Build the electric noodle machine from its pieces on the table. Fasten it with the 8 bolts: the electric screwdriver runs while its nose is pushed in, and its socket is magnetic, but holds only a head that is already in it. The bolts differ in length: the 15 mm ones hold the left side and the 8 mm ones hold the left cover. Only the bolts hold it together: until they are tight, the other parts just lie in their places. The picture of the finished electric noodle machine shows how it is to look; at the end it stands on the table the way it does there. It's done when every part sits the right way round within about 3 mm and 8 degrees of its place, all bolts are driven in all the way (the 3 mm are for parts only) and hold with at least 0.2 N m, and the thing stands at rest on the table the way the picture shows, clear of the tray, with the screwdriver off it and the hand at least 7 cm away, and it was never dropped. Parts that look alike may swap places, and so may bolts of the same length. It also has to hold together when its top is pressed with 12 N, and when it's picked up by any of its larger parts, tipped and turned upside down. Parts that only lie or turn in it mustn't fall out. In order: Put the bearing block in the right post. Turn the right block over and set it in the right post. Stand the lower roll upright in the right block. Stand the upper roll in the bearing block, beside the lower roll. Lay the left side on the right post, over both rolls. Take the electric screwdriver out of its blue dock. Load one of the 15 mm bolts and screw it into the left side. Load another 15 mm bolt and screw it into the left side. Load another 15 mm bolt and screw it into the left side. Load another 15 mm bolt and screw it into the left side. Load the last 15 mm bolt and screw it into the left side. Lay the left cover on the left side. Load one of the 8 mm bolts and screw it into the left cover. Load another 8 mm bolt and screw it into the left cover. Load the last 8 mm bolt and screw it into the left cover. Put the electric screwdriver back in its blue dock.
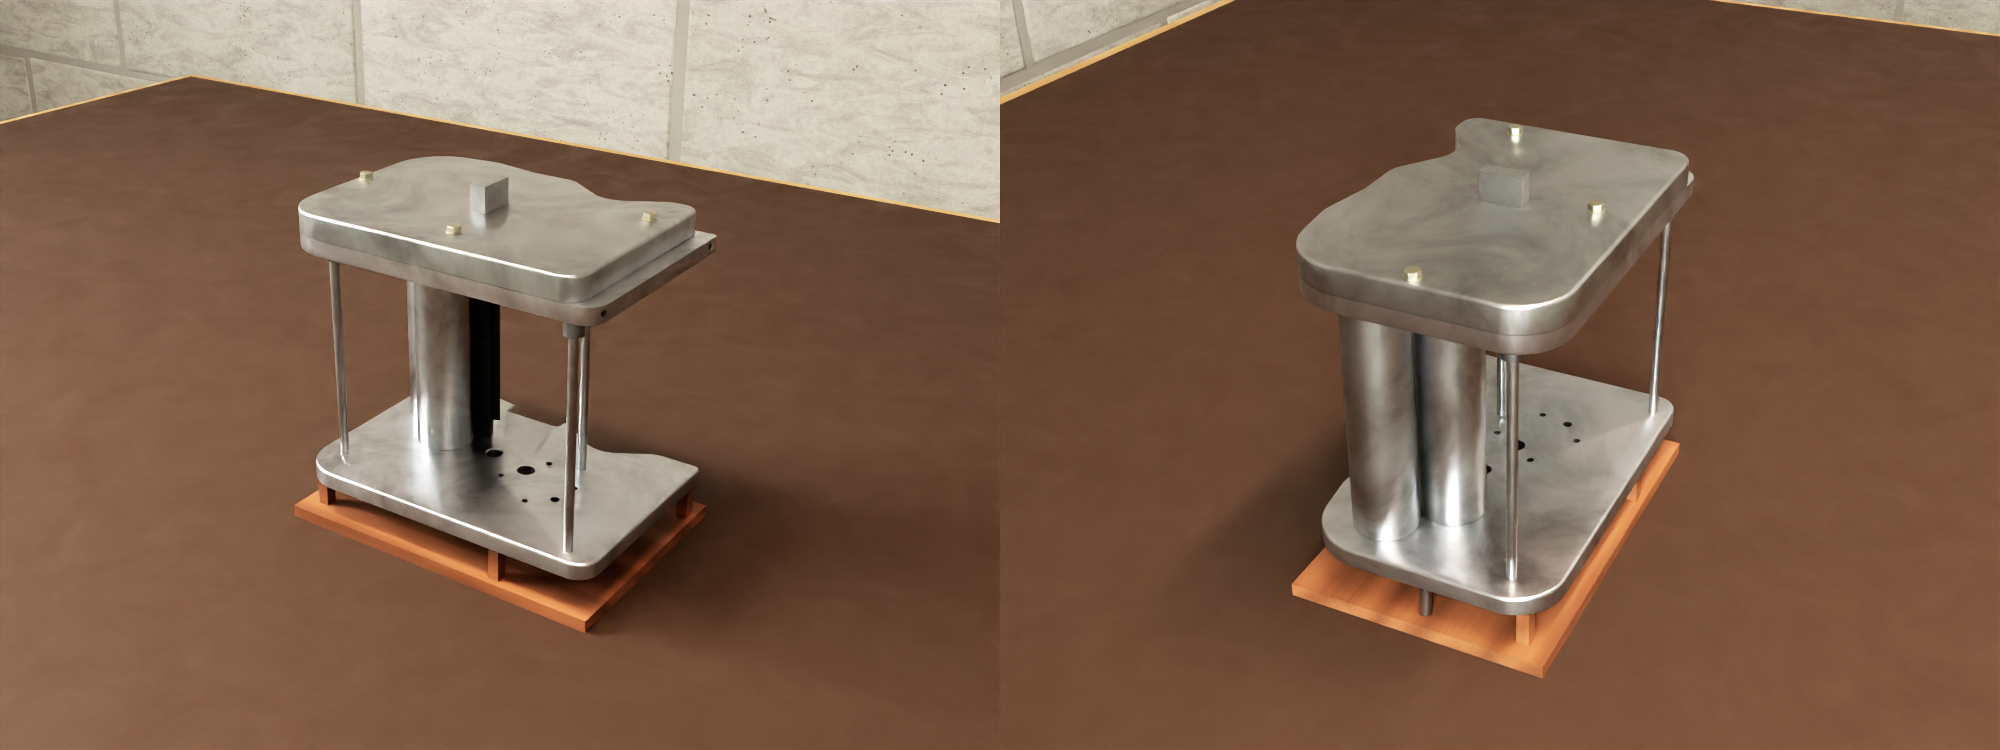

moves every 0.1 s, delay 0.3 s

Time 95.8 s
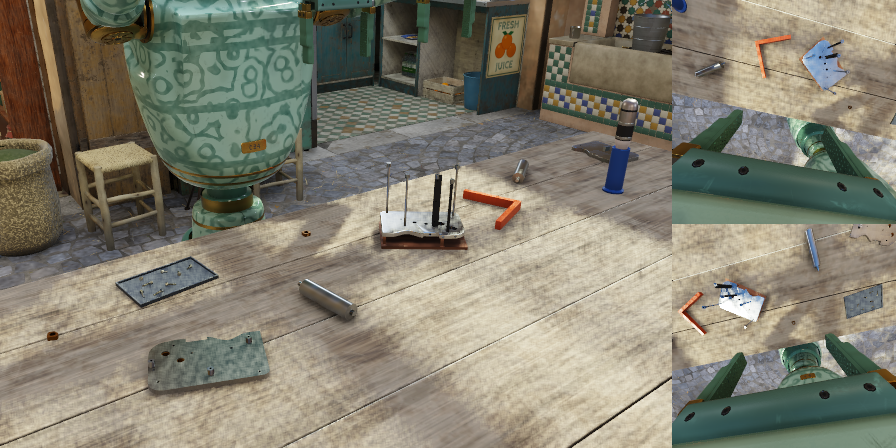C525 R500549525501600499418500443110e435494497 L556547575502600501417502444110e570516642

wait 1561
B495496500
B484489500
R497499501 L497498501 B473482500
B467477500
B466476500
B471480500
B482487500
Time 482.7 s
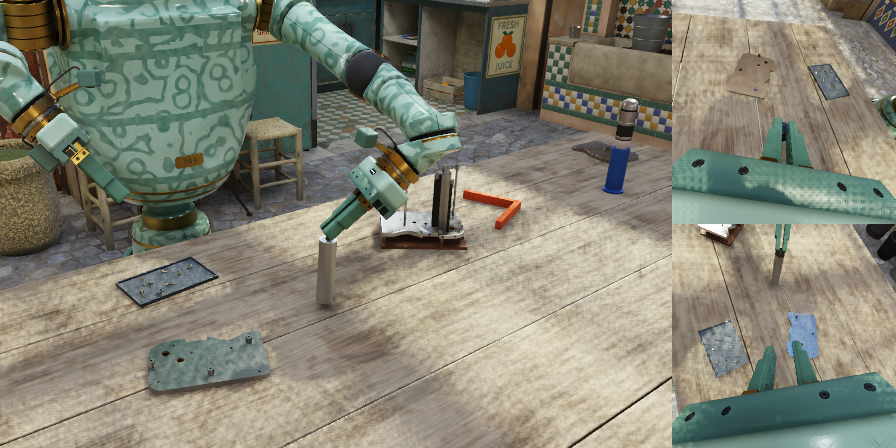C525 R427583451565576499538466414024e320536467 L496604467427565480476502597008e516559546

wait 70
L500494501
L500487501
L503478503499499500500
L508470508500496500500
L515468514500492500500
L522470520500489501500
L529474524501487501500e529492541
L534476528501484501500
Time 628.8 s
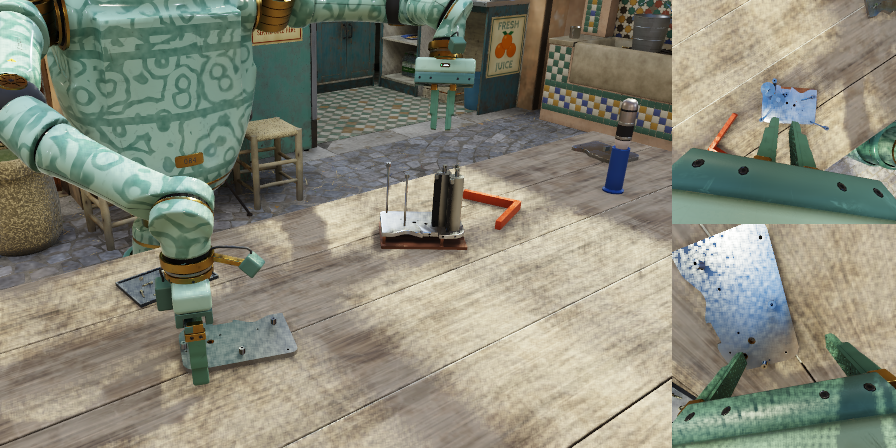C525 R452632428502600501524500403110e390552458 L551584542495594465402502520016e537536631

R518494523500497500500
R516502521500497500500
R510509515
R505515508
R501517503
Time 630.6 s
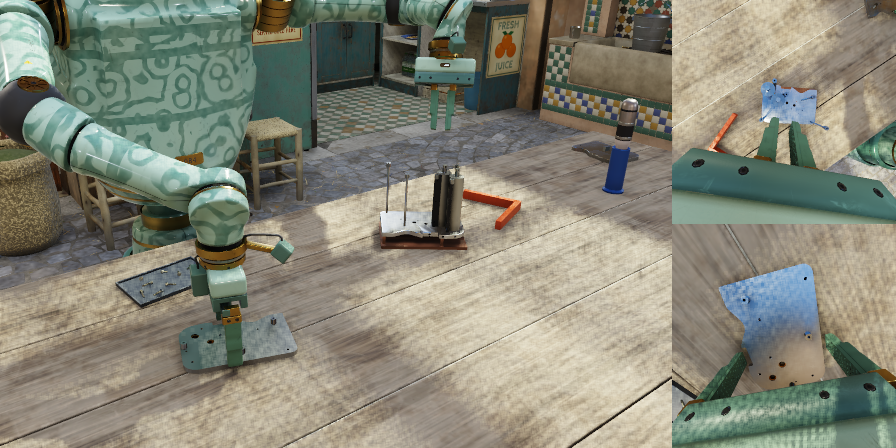C525 R461635439501600500528500404110e396555461 L551584542495594465402503520016e537536631

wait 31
R499500501500499500500
R499502501
R499504500
R499504500
R500503499
R500503499
R500502500
hold
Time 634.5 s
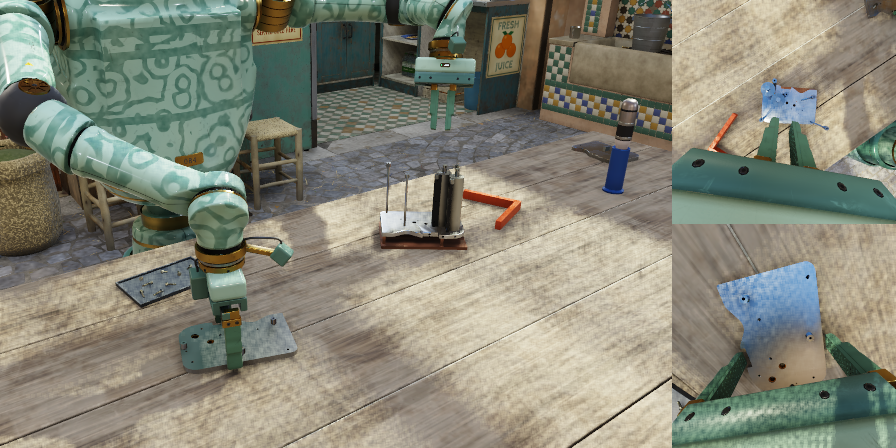C525 R461636439501600501529500404110e396556462 L551584542495594465402503520016e537536631

hold
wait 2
R499500500500500500460
R499500500500500500460
R500500500500500500460
R500499500500500500490
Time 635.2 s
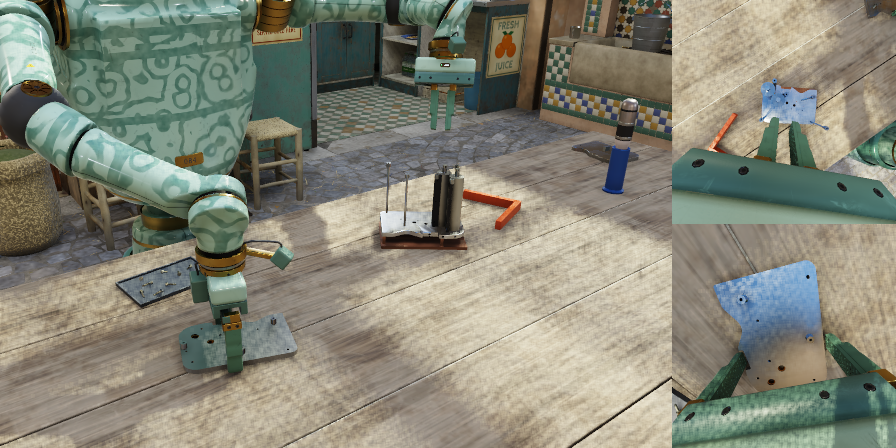C525 R461637439501600501529500404107e397556462 L551584542495594465402503520016e537536631

R500499500500500500490
R500499500500500500490
hold
hold
hold
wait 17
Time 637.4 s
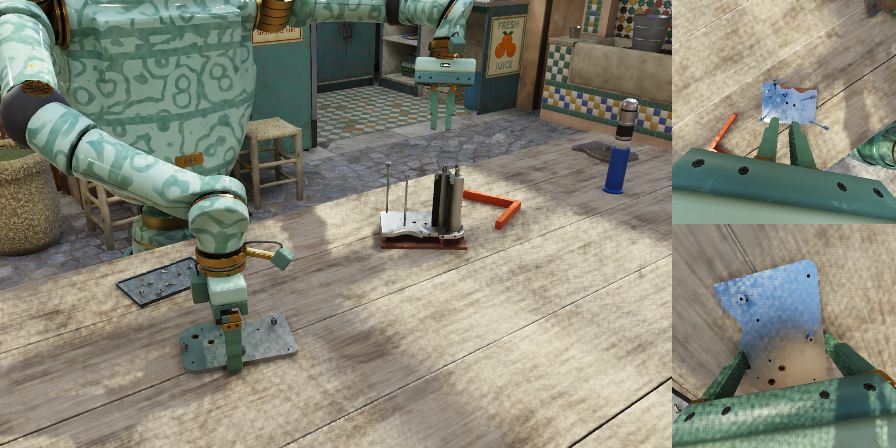C525 R461637439501600501529501404104e397556462 L551584542495594465402502520016e537536631

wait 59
R499498501
R499492500
R500484501500499500500
R501473503500494500500e495483492
R502466507500488500500
R503464511500479500500
R506466516500472500500
R506469518500469500500
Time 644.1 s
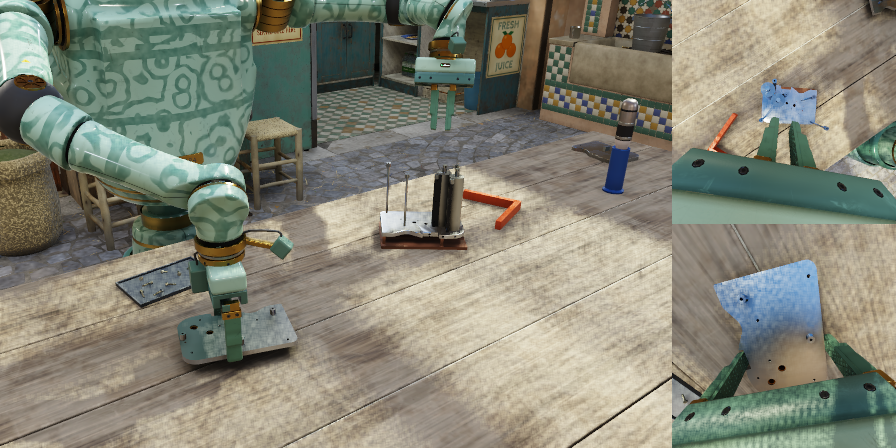C525 R461630440501600501535500406104e394550459 L551584541495594465402502520016e537536631

R506472519501467500500
R505473518501467500500
R505475518500467500500
R506478518500466500500
R506480518500466500500e504491500
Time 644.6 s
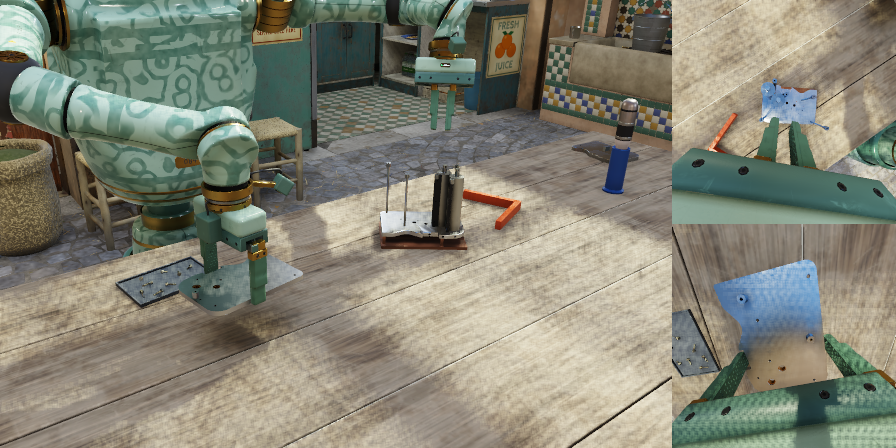C525 R465613449500600502581501442104e393544457 L551584542495594465402502520016e537536631

R506480518500467500500
R505480518500468500500
R504479518501467500500
R504479518501467500500
R505479518500467499500
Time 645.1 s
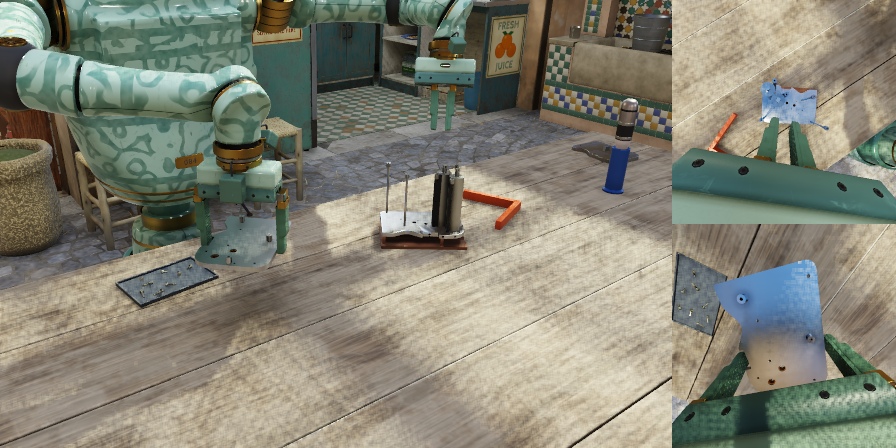C525 R469603458499600501600501494104e396540458 L551584541495594465402502520016e537536631

R506479518500468499500
R506478518500468500500
R506478518500468500500
R505481517500470500500
R504483515500473500500
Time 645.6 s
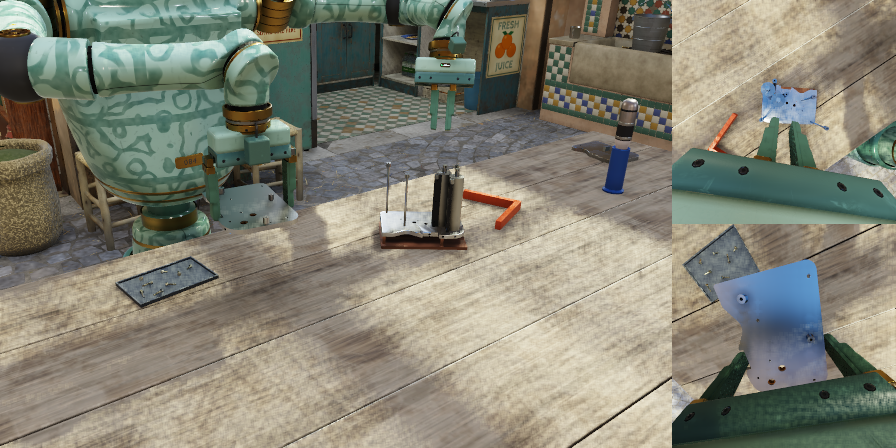C525 R472593469499600501585501553104e399537459 L551584542495594465402502520016e537536631

R502487512500480500500
R501491508501487500500
R501494505500492500500
R501496503500495500500
R500497502500497500500
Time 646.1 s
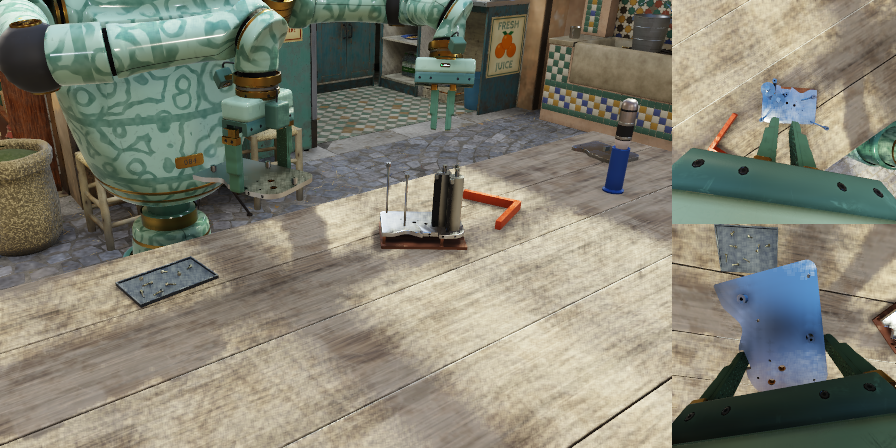C525 R474584477499600500551501586104e402536460 L551584542495594465402502520016e537536631

R500498502
R500498501500499500500
hold
hold
hold
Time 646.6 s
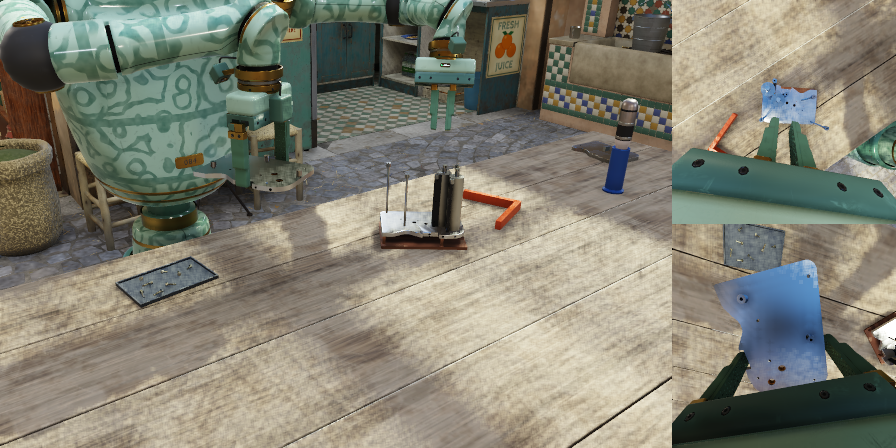C525 R474583478498600500544501590104e403535460 L551584542495594465402502520016e537536631

hold
B500501500
B500506500
B500512500
B500519500
B500526500
B500533500
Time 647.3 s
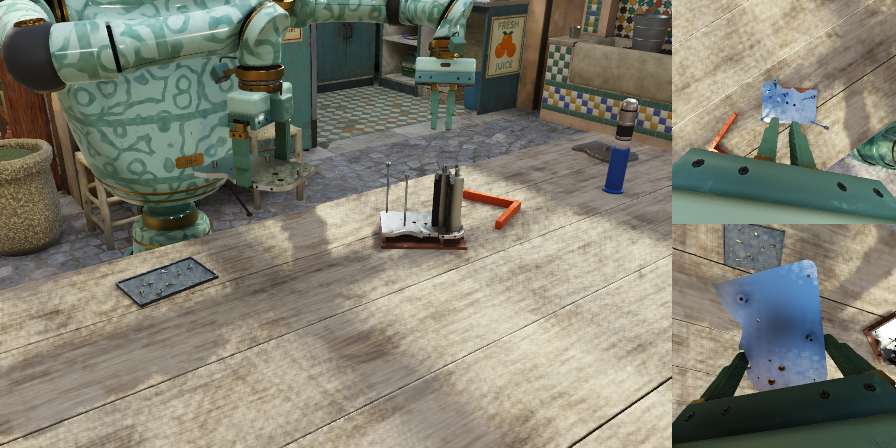C525 R475583479499600500544501590104e405535462 L552584542496594465402503520016e539536632

B500538500
B500543500
B500547499
B500551499
B499553500
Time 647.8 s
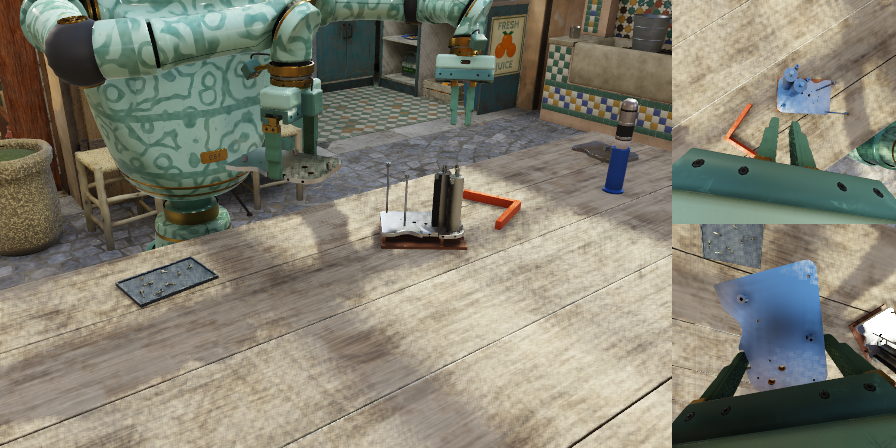C525 R489583488499600500544501590104e420535472 L566584552495594465402503520016e554536643

B499555500
R499498501 B500556500
B500555500
B500554500
B500552500
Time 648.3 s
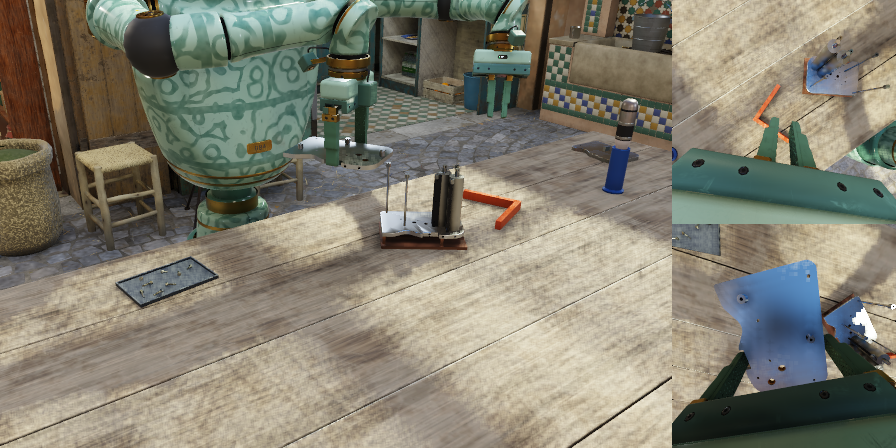C525 R514583506499600499544501590104e443535489 L591584570495594465402503520016e577536659

B500548500
B500544500
B500540500
B500535500
B500528500
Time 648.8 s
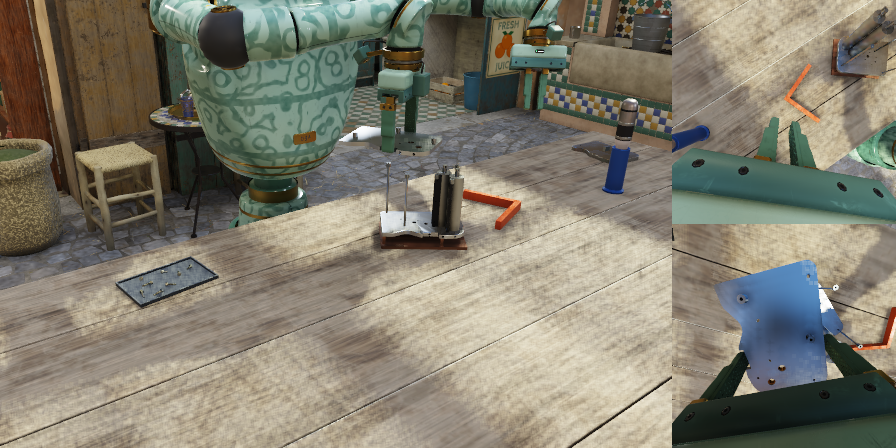C525 R536583522498600499544501590104e464535504 L613584585495594465402502520016e599536674

B500521500
R498498499501500500500 B500515500
B500508499
hold
hold
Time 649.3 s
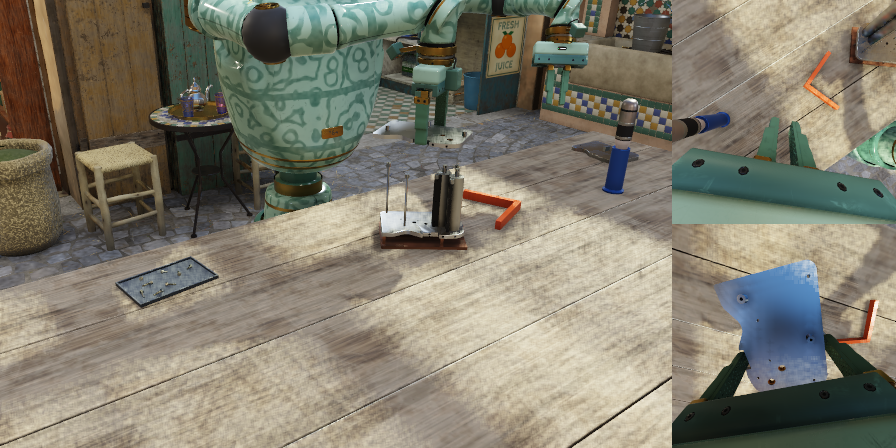C525 R547583529498600500544501590104e476535512 L624584592495594465402502520016e610536682

hold
hold
hold
hold
hold
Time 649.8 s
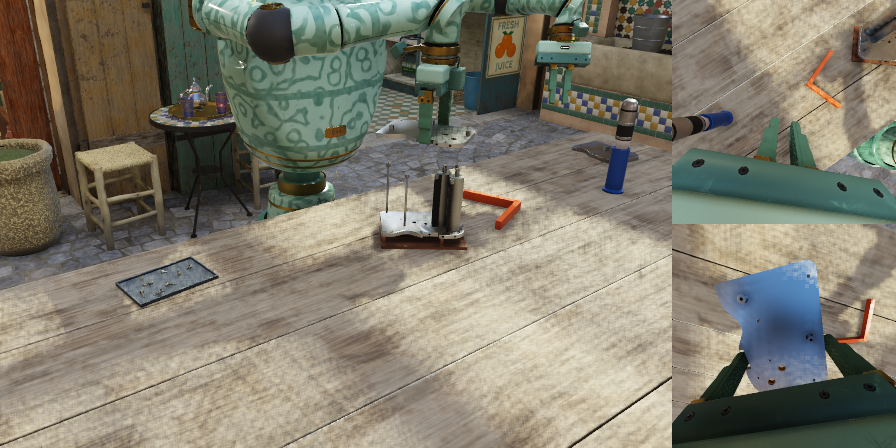C525 R547583529498600500544501590104e476535512 L625584593495594465402503520016e611536682

hold
hold
hold
hold
hold
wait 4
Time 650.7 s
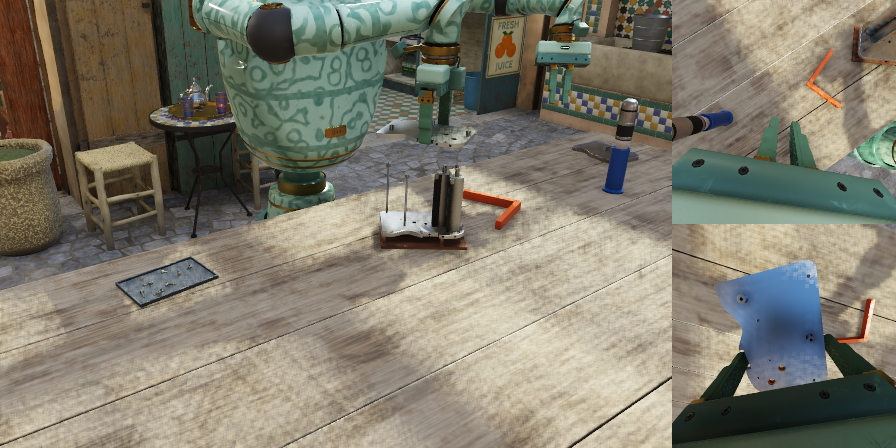C525 R547583530498600500544501590104e476535512 L625584593495594465402502520016e611536682

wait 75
R500500502500497500500
R500501504500493500500
R500505507500486500500
R500509511500479500500
R500513512500478500500
R500514510500481500500
R500515507501487500500
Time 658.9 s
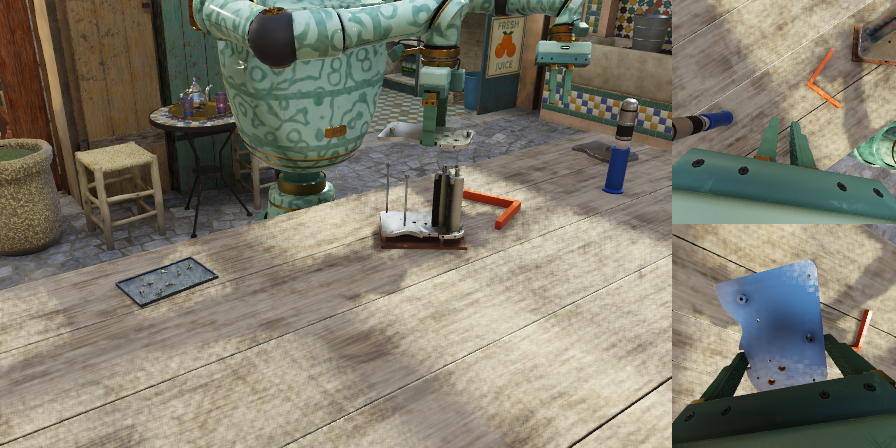C525 R547586532498600500525501597104e477539513 L625584593495594465402502520016e611536682

R500517505501493500500
R500515503500497500500
R500510502
R500506501
R499504500
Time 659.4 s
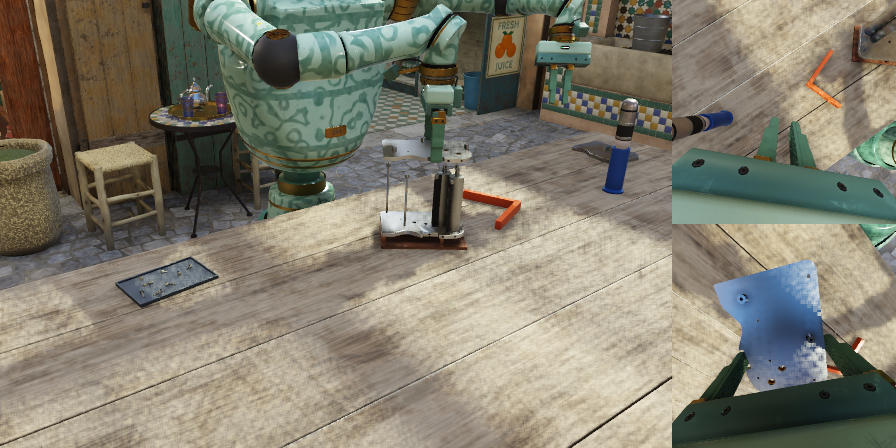C525 R547595536498600500504500600104e477547515 L625584593495594465402502520016e611536682

R499502500
hold
hold
hold
hold
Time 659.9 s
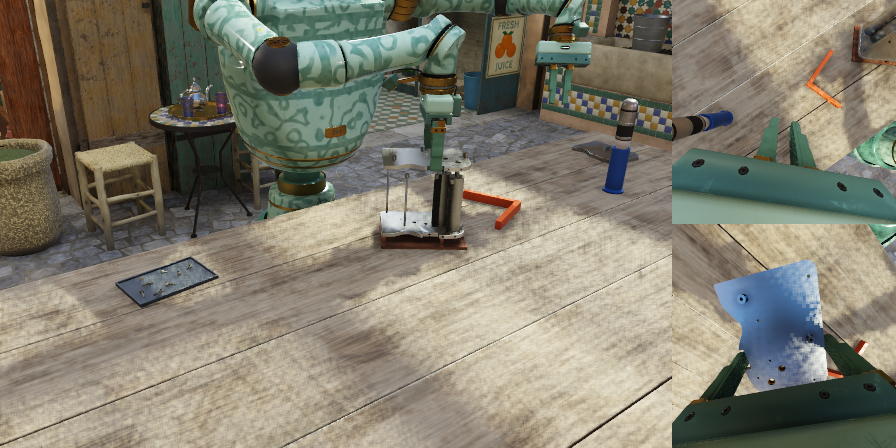C525 R547598536498600500504500600104e477549515 L625584593495594465402502520016e611536682

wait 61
R500500501500499500500
R500502501
R500503500
R499502500
R499502500
R499502500
R499503501
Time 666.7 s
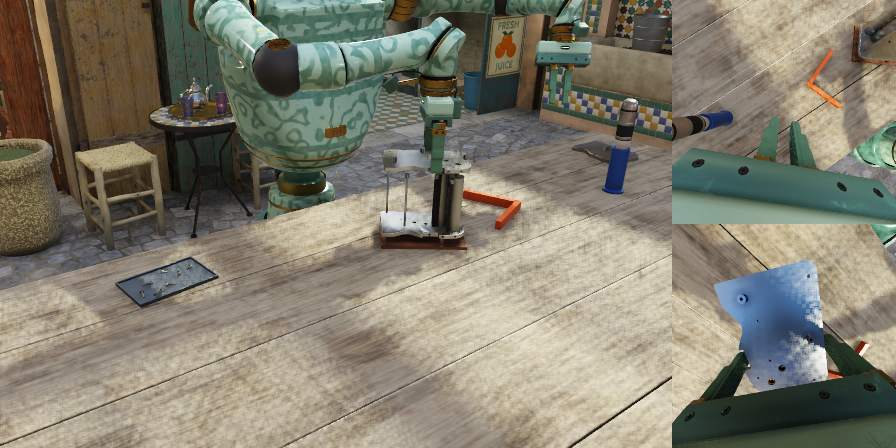C525 R548599536498600500503501600104e477550515 L625584593495594465402502520016e611536682

R499503501
R499503500
R499503500
R499502501
R499501501
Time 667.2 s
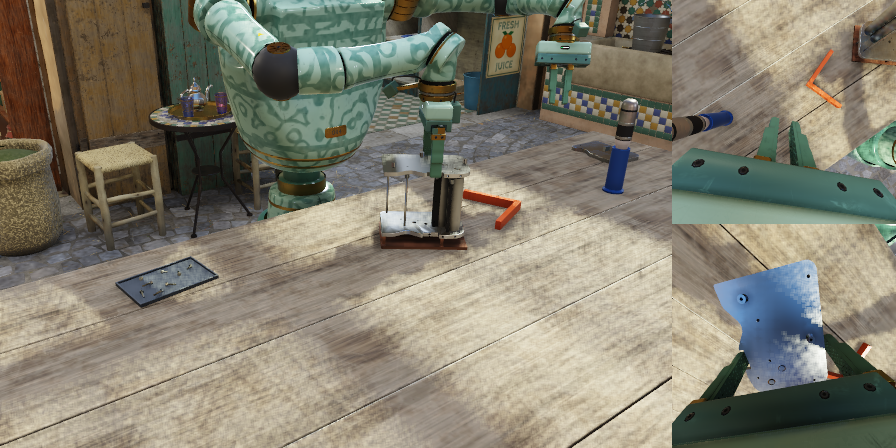C525 R547602536499600500503501600104e477552516 L625584593495594465402502520016e611536682

R499500501
hold
R499498500
hold
hold
hold
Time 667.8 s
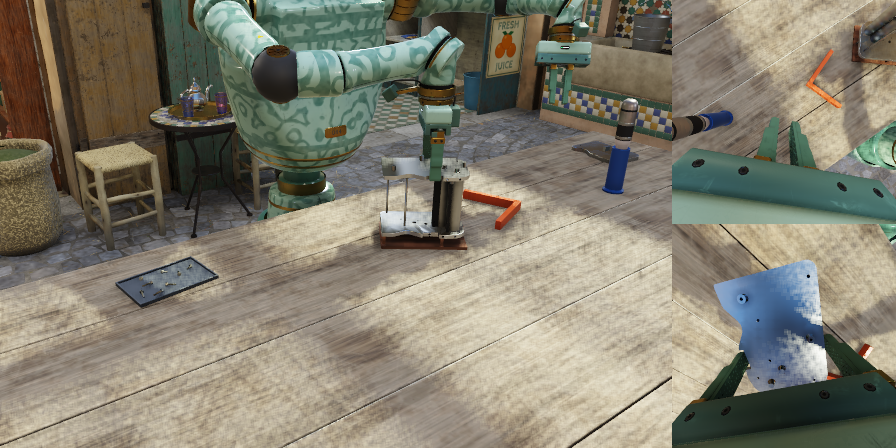C525 R547602536499600500503500600104e477553516 L625584593495594465402502520016e611536682

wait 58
R500498501
hold
hold
hold
R500499501
hold
R499500500
hold
R500498500
R500498501
hold
hold
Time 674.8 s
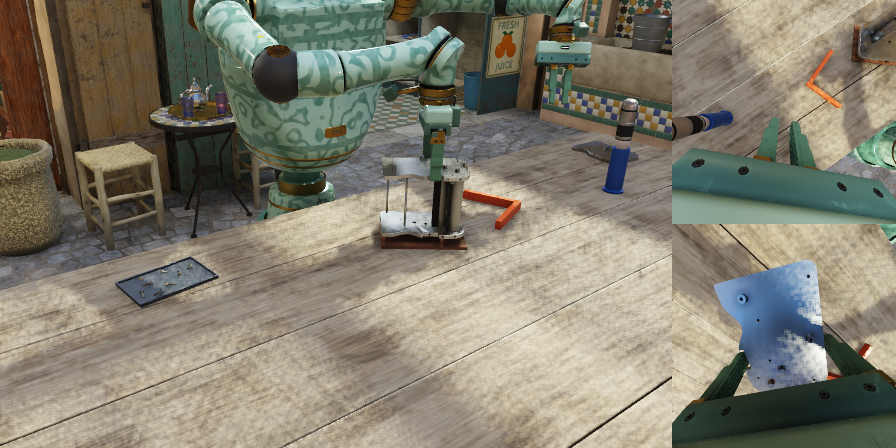C525 R547603536499600500503500600104e477553516 L625584593495594465402503520016e611536682

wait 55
R499500500500500499514
hold
hold
hold
hold
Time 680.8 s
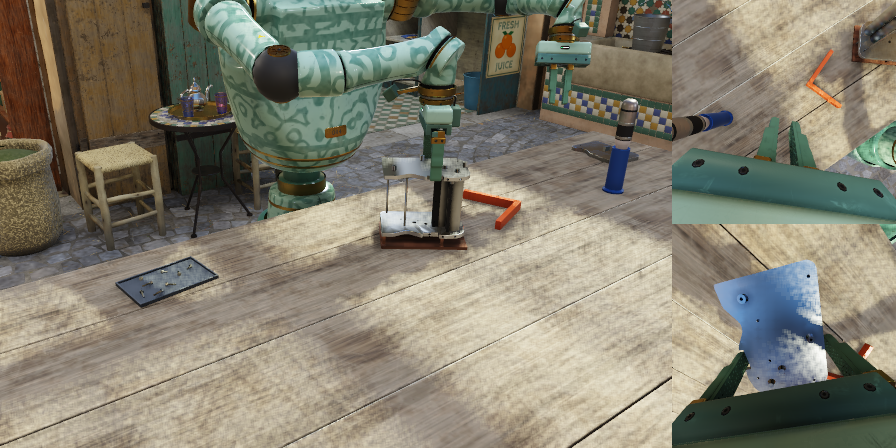C525 R548603536499600500503500600110e477553516 L625584593495594465402503520016e611536682

hold
hold
hold
hold
hold
hold
R500499501
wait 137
L500499500500500500540
R499495500 L504498501501499500540
R499488500 L511495501503498500534
R498480499 L523490502506496500500
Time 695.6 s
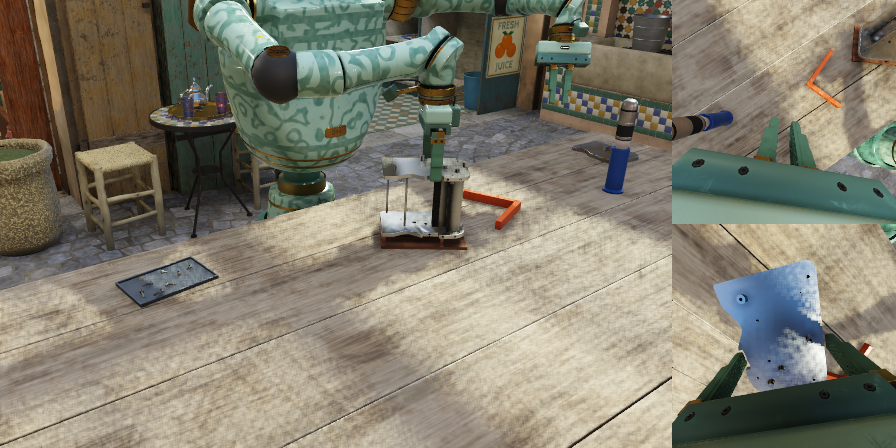C525 R548602536499600500503500600110e477553516 L625584593495594465402502520028e611536682

R497475498 L536486503509493501500
R490476494 L545483504512491500500
R481481489500500501500 L550481504513490499500
R470487483 L552482504513490499500
R460490478 L553485504513490498500
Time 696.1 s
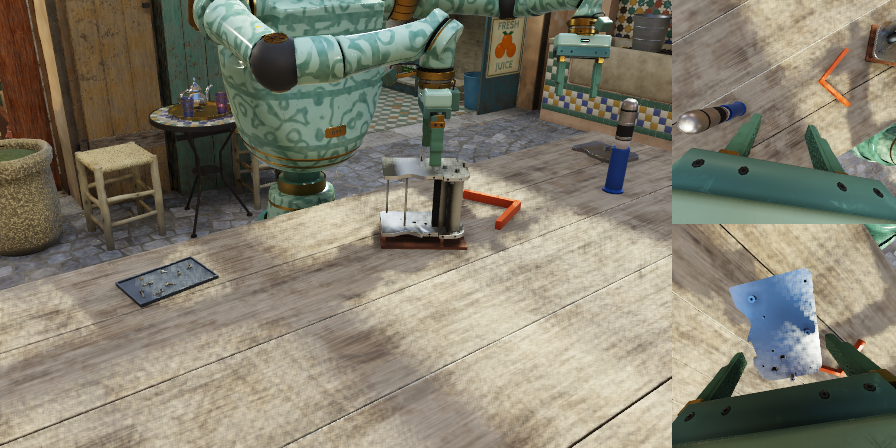C525 R546593535499600499503501600110e475546513 L639579594497597477401499511062e614538672

R454493474 L546494504512491498500
R453494472 L534507505509493498500
R452496472 L522521504506496497500
R452497473 L511531502
R452497473 L503536501
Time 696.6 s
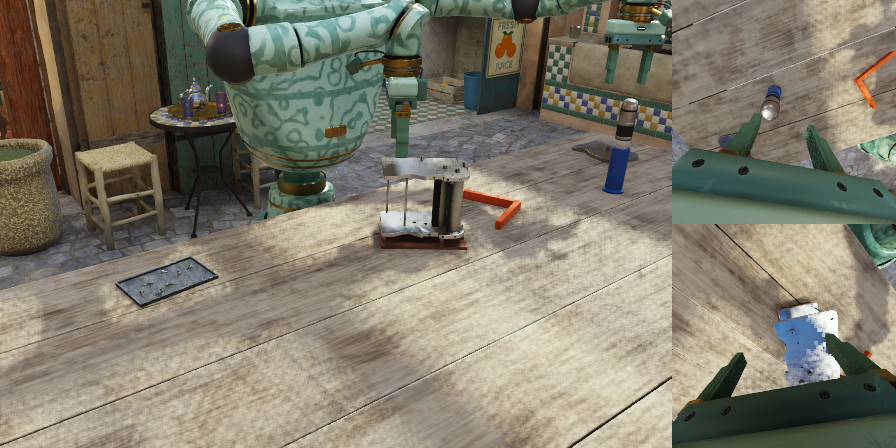C525 R523587522499600499503501600110e454542505 L665576596500600498400500494062e617536649

R453496473 L500536501500499499500
R460496477 L499531501
R470497483 L499523501
R481499489 L500516501
R488499494 L500510501
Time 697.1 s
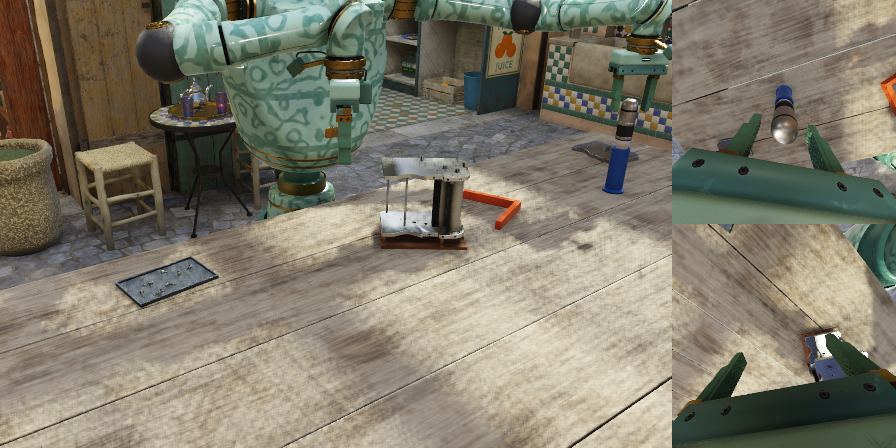C525 R501585510499600499503501600110e429541505 L666592596501600500400502493062e617544648

R493499497 L500506500
R495499498 L500505500
R497500499
hold
hold
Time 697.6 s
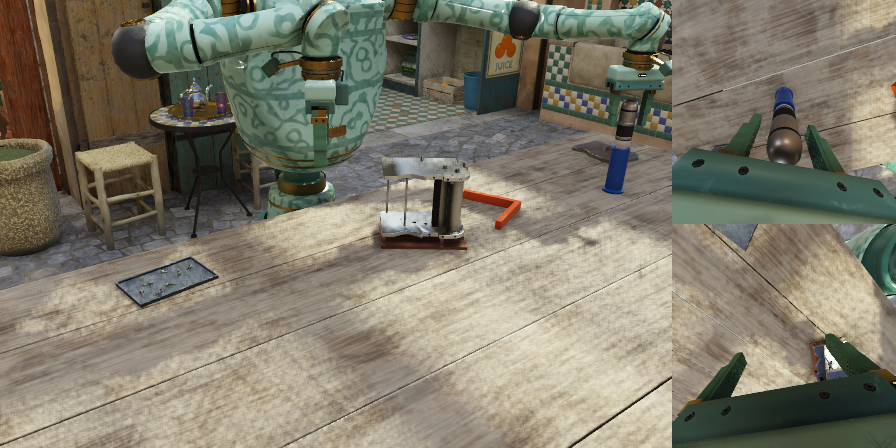C525 R495585506499600499503501600110e423541506 L667598596502600500400502493062e616546648

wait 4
L499500501
hold
hold
L500499500
hold
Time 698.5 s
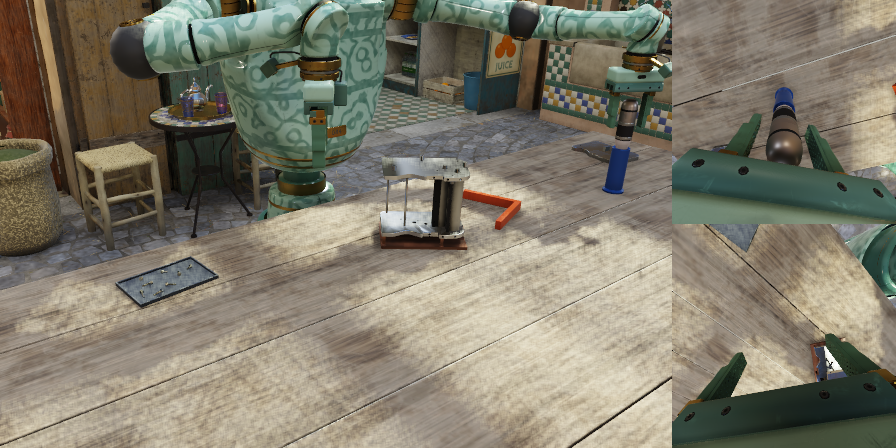C525 R495585506499600499503501600110e422541506 L667598596502600500400502493062e616546649

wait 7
L500500500500500500460
L500500500500500500460
L500499500500500500460
L500499501500500500465
hold
hold
hold
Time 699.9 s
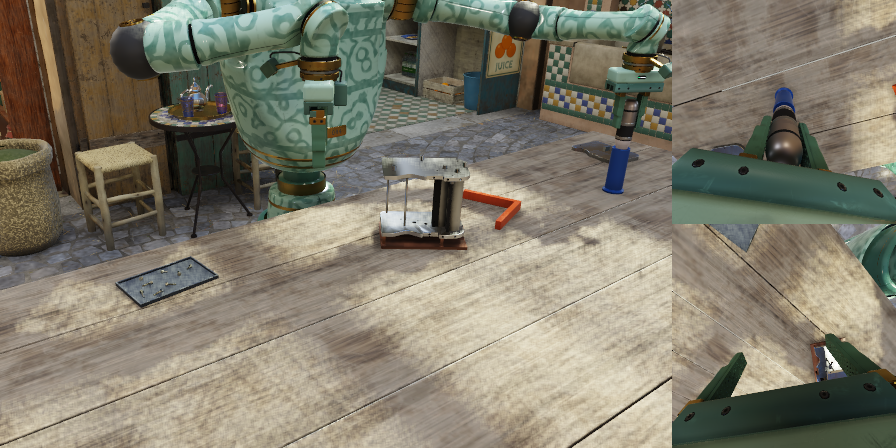C525 R495585506499600499503501600110e422541506 L667598596501600500400501493035e616546648

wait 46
L500496501
L500489501
L499478501
L499465500
L499458499
L498455499
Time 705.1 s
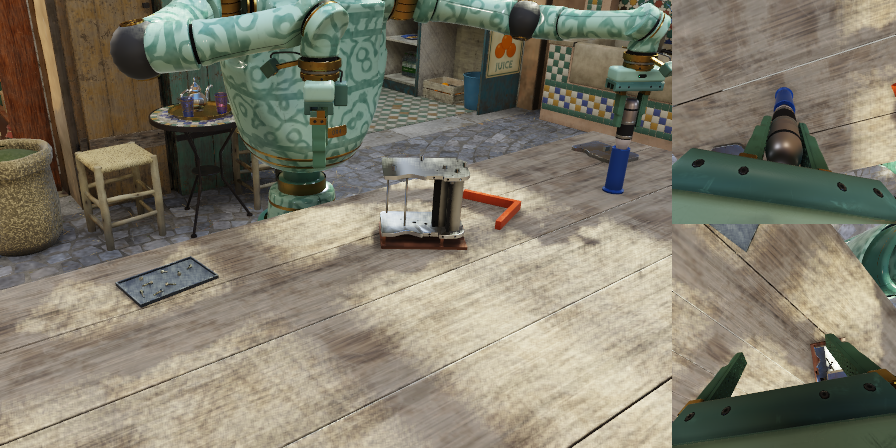C525 R495585506499600499503501600110e422541506 L667596596502600500400502493035e617545649

L498457499
L499459500
L495466499
L486476498
L474485497
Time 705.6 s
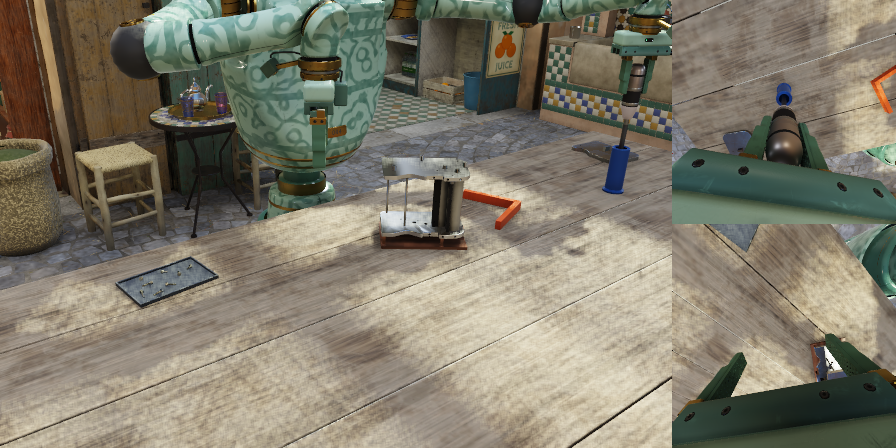C525 R495585506499600499503501600110e422541506 L666575596502600500400502493035e617535647

L462489494
L458492494
L464495494
L474496495
L484497496
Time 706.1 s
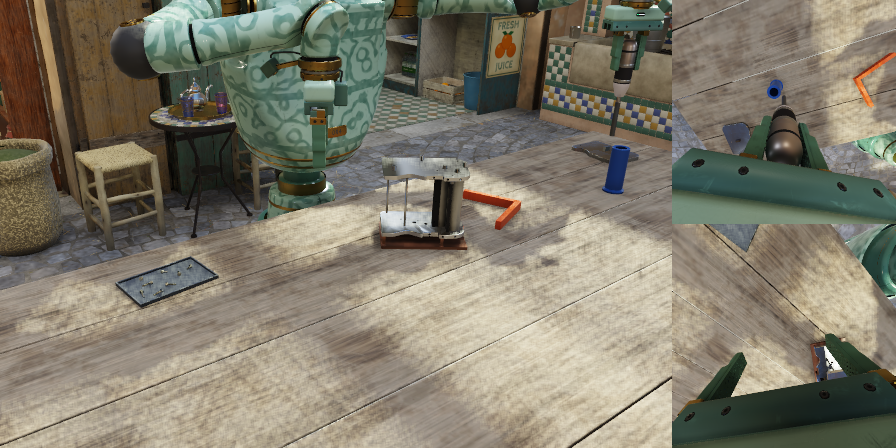C525 R495585506499600499503501600110e422541506 L654565594503600500400503493035e618532654

L490497498
L493498500
L495498500
hold
hold
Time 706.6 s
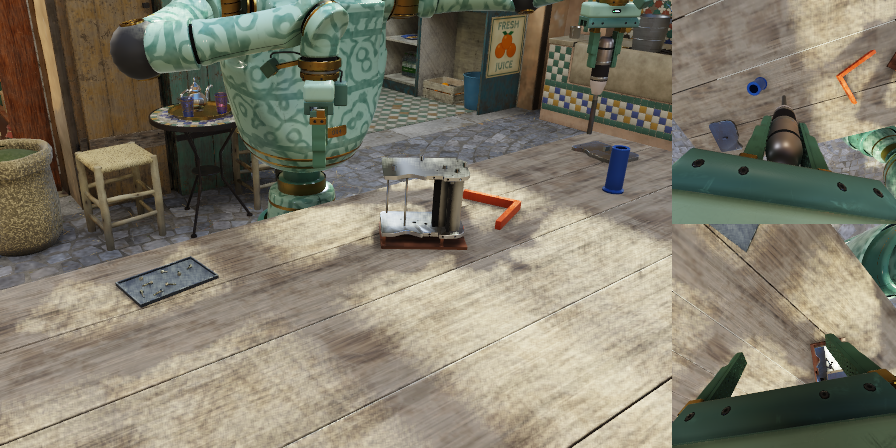C525 R495585506499600499503501600110e422541506 L644564592502600500400502493035e617531656

hold
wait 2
B499497500
B496491500
B493482500
B489473500
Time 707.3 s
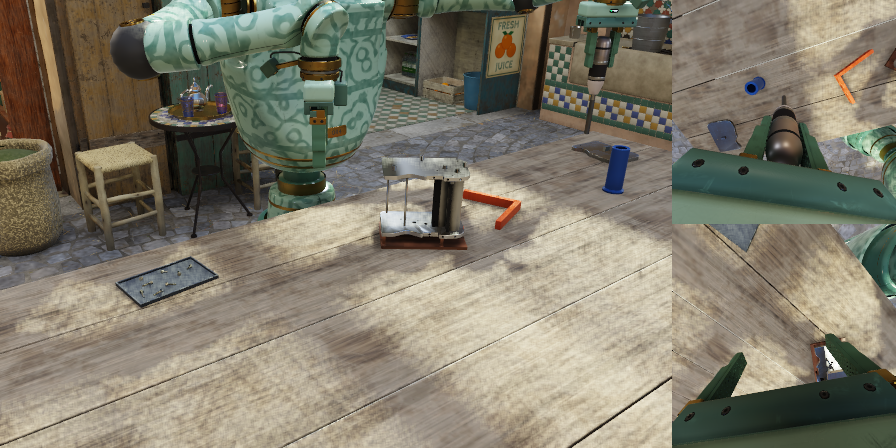C525 R495585506499600499503501600110e422541506 L643564592502600500400502493035e617531656

B486466499
B484460499
B482455500
B480452500
B480451499
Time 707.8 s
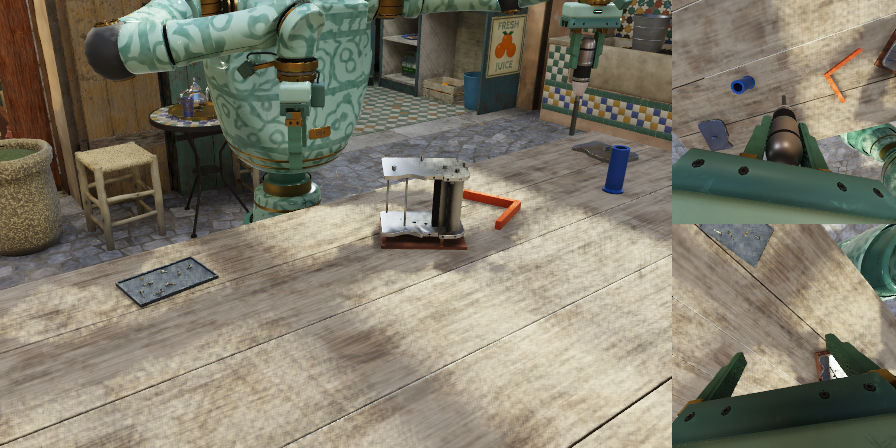C525 R481585503498600499503501600110e406541502 L630564589502600500400502493035e601531652

B481452499
B482456500
B484461500
B487467500
B490475500
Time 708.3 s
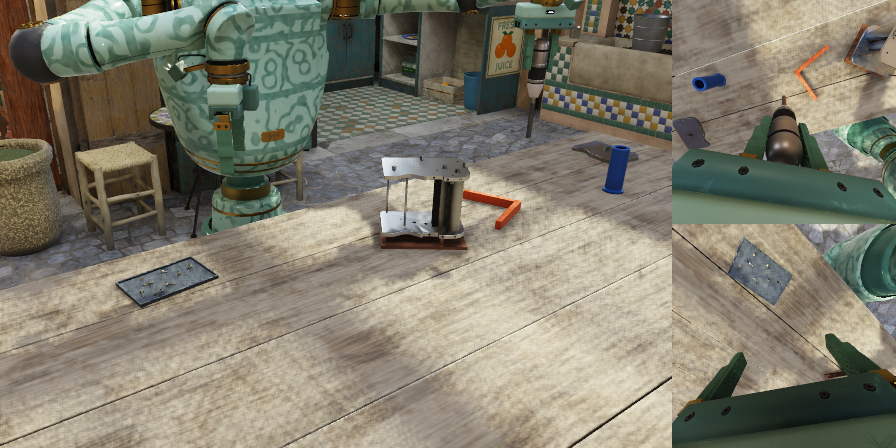C525 R454585497499600499503501600110e379541497 L603563583502600500400502493035e575531646

B494484500
hold
hold
hold
hold
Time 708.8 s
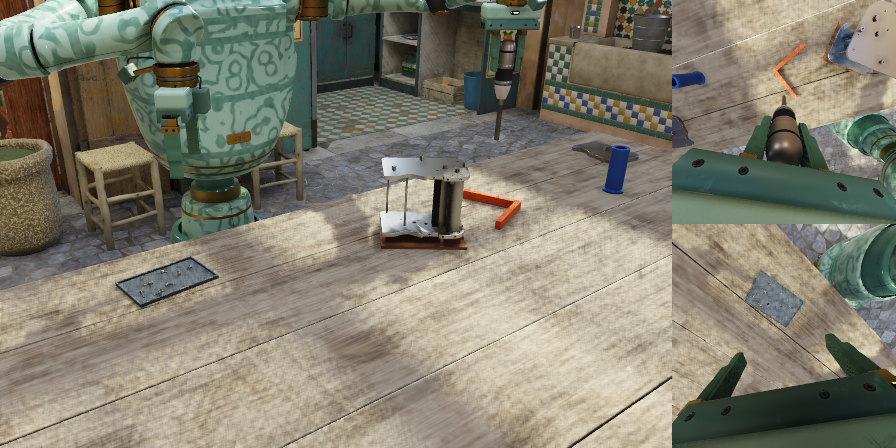C525 R439585494499600499503501600110e367541494 L588563579502600500400502493035e563531644

hold
hold
hold
hold
hold
